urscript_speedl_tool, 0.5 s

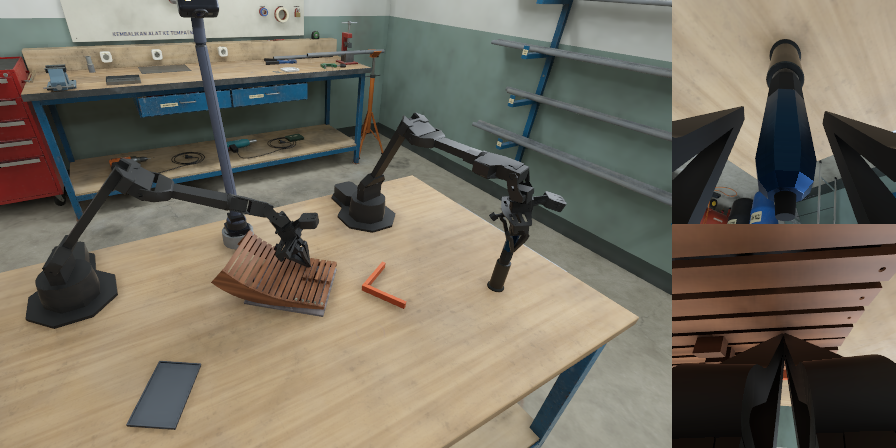R -54 703 866, 57 82 -10, 18 0 98, 0. L 501 588 844, 20 98 -3, 17 0 99, 56. Camera 751, 2 54 84, 100 -4 0

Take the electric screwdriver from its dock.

speedl(in_tool([0.000, 0.000, 0.000, 0.00, 0.01, 0.00]), a=5) # right
rq_move(255) # right
speedl(in_tool([0.000, 0.000, 0.002, 0.00, 0.00, 0.00]), a=5) # left
rq_move(134) # left
